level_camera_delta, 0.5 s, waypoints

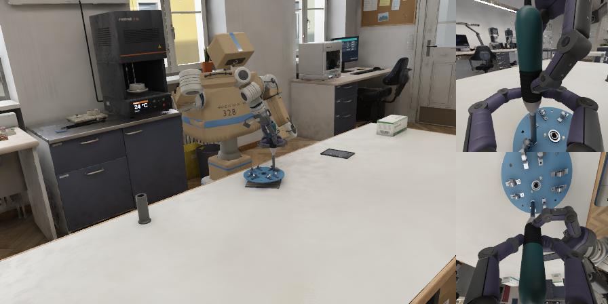R 163 456 1539, 37 92 13, -33 0 94, 24, tips 0 -19 145, 0 21 145. L 163 482 1530, -5 0 -100, -100 0 5, 24, tips 0 20 129, 0 -20 130. Base. Camera 643, -2 31 95, 100 7 0

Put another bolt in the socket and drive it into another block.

R500503500500500500485t500527487i500459476 L500504501500500500486t500484492i500526485 B500500500
